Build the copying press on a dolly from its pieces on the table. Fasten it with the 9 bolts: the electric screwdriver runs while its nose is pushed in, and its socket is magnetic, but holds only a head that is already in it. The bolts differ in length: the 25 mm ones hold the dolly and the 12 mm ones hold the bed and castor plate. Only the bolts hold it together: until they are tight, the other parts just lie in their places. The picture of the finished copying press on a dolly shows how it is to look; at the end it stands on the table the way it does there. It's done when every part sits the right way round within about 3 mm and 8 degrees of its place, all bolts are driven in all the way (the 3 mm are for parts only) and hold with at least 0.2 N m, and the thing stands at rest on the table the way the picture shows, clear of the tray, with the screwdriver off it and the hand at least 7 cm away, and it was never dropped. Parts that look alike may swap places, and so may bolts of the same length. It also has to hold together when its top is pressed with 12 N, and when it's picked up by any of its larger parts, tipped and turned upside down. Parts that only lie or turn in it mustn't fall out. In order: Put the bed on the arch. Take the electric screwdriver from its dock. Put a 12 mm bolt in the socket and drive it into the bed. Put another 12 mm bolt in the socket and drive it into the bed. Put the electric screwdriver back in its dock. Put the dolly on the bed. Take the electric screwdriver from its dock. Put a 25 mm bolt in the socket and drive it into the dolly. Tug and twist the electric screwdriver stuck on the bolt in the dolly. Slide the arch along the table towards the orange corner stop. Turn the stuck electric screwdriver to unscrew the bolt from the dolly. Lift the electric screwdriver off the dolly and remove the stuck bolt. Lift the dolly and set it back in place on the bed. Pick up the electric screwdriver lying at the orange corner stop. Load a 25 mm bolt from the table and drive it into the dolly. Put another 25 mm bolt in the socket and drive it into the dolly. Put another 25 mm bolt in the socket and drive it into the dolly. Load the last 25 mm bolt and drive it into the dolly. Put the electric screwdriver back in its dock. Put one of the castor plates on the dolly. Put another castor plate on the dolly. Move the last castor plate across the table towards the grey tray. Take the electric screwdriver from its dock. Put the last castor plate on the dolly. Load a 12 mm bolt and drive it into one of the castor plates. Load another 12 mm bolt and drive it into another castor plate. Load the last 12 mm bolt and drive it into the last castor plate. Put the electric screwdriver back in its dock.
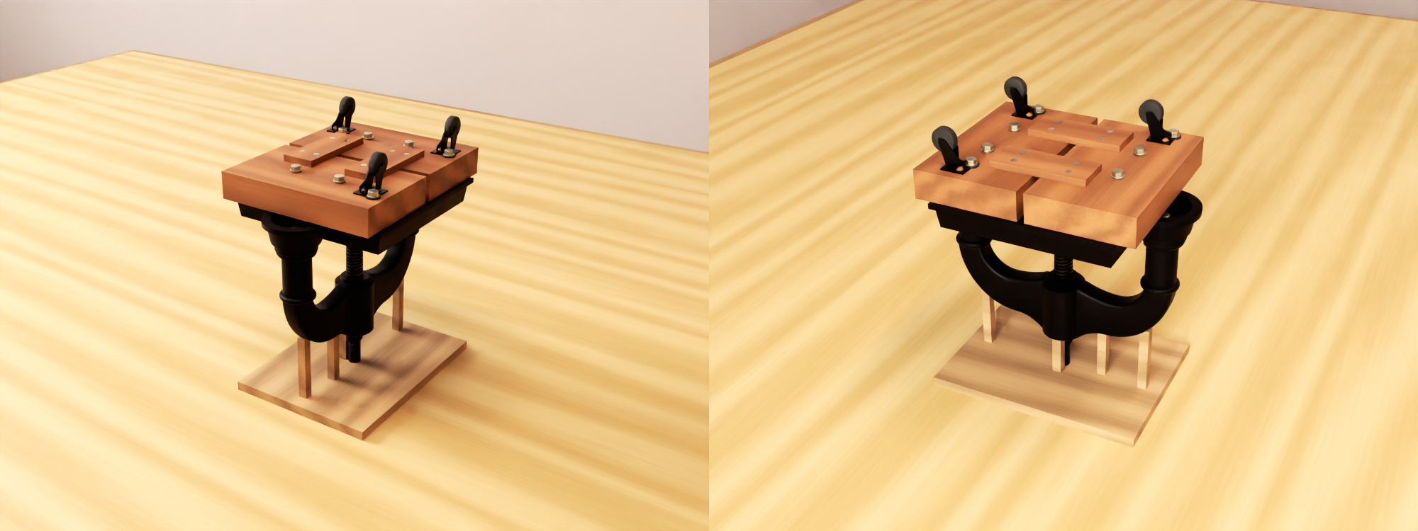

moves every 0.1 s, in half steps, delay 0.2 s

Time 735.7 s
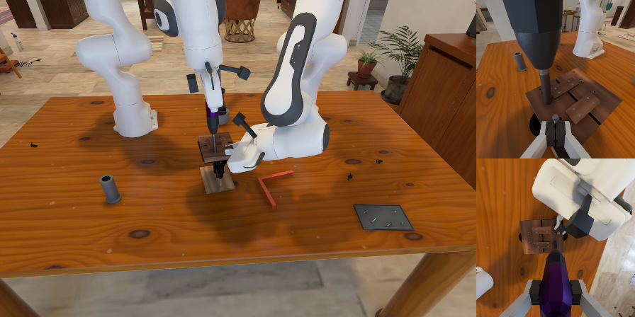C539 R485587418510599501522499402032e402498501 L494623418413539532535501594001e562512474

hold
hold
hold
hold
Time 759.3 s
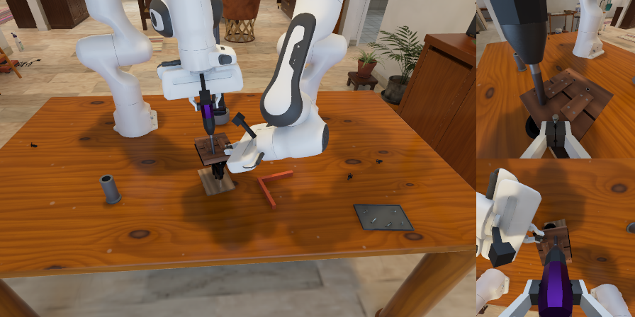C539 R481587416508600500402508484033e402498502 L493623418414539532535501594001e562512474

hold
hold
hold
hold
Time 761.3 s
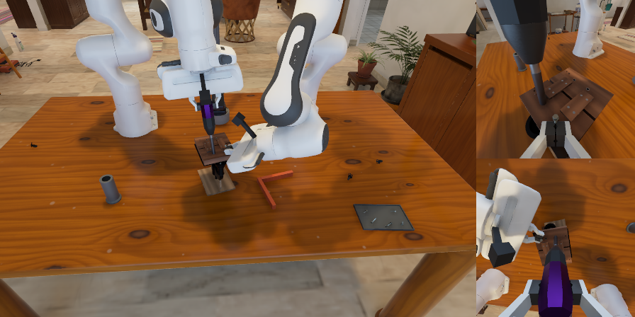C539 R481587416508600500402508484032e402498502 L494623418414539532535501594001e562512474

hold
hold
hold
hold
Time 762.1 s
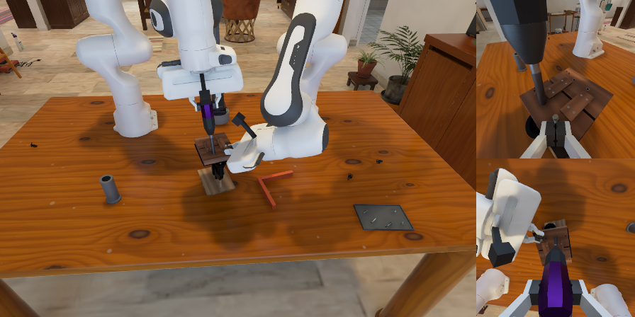C539 R481587416508600500402508484032e402498502 L494623418414538532535501594001e562512474

hold
hold
hold
hold
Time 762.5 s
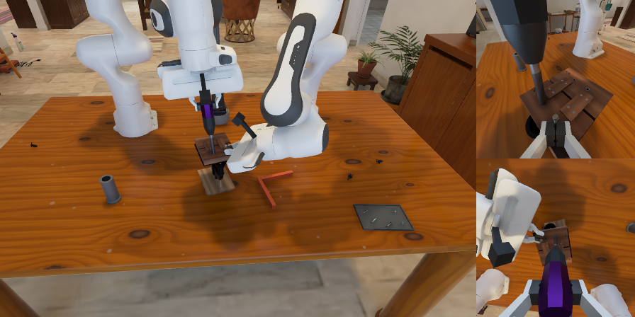C539 R481587416508600500402507484032e402498502 L494623418414538532535501594001e562512474

hold
hold
hold
hold
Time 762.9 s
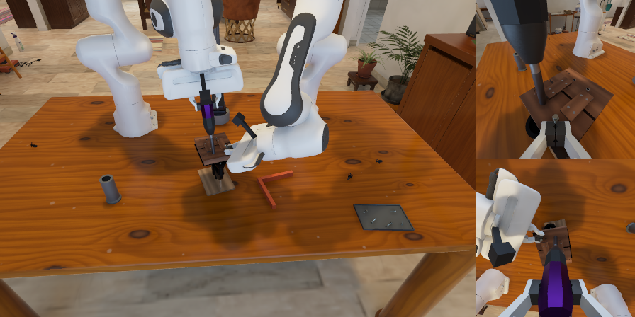C539 R481587416508600500402507484032e402498502 L494623418414538532535501594001e562512474

hold
hold
hold
hold
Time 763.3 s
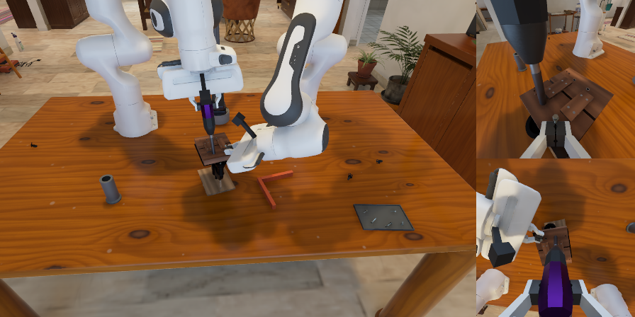C539 R481587416508600500402507484032e402498502 L494623418414538532535501594001e562512474

hold
hold
hold
hold
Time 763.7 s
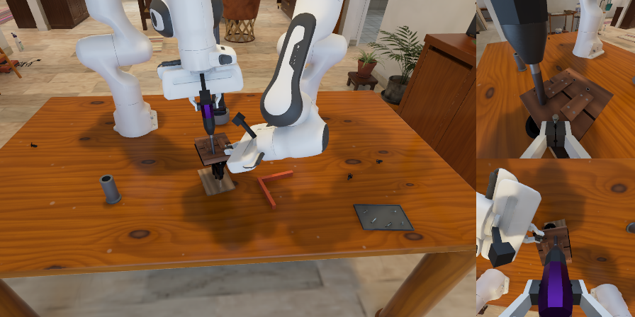C539 R481587416508600500402508484032e402498502 L494623418414538532535501594001e562512474

hold
hold
hold
hold
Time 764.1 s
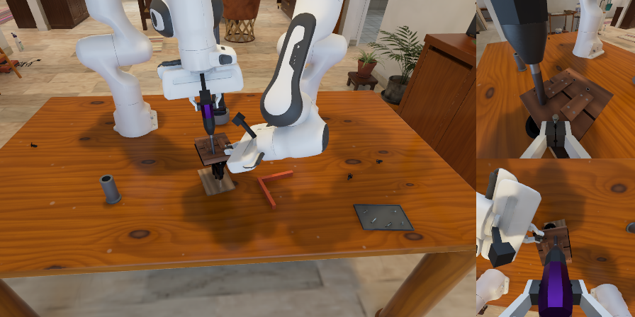C539 R481587416508600500402507484032e402498502 L494623418414538532535501594001e562512474

hold
hold
R499498501
R499496501
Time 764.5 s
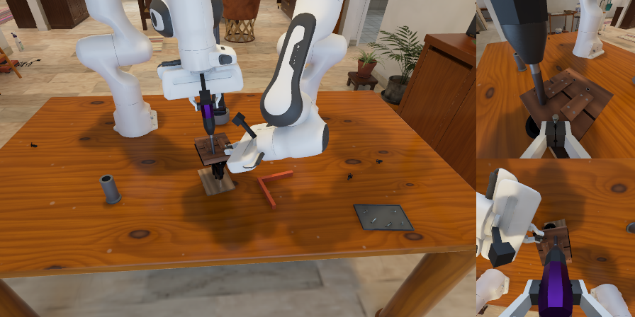C539 R481587416508600500402508484032e402498502 L494623418414538532535501594001e562512474

R499494501
R501492501
R500492500
R500490500
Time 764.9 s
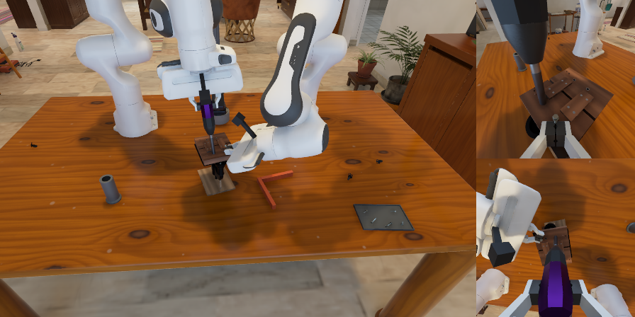C539 R481587416508600500402508484032e402498502 L494623418414538532535501594001e562512474

hold
hold
hold
hold
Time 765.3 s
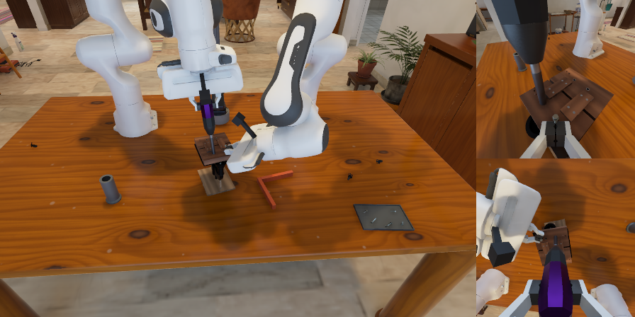C539 R481587416508600500402508484032e402498502 L494623418413538532535501594001e562512474

hold
hold
hold
hold
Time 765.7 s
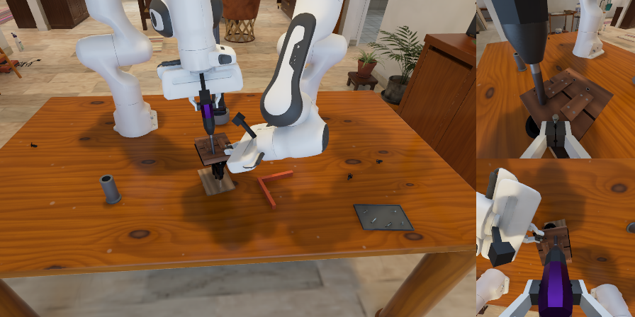C539 R481587416508600500402508484032e402498502 L494623418414538532535501594001e562512474

hold
hold
hold
hold
